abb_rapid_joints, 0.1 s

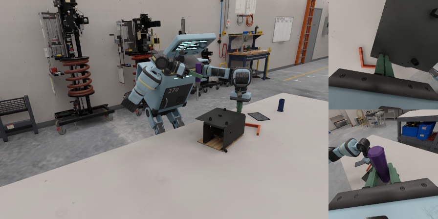R joints 95 47 -23 107 -88 73 -6, 567 -203 416, 53 76 -38, 82 -57 0, 28. L joints 119 13 -81 65 -96 101 -19, 613 90 164, -2 5 -100, -94 -34 1, 2. Torso joints 364. Base. Camera 1352 -924 624, -79 50 -35, 54 84 -4
T_ROB_R: MoveAbsJ [95.2,46.5,-22.8,106.7,-88.2,72.8,-5.6], vmax, fine, tool0;
T_ROB_R: g_MoveTo 28.2;
T_ROB_L: MoveAbsJ [119.0,13.2,-80.6,64.8,-95.8,100.6,-19.1], vmax, fine, tool0;
T_ROB_L: g_MoveTo 1.8;
Set_torso [363.5];
Set_base [0.0,0.0,0.0];

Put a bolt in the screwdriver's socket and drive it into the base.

T_ROB_R: g_MoveTo 0.0;
T_ROB_L: MoveAbsJ [119.0,13.2,-80.6,64.9,-95.8,100.6,-19.0], vmax, fine, tool0;
T_ROB_L: g_MoveTo 3.3;
Set_base [0.0,0.1,0.0];
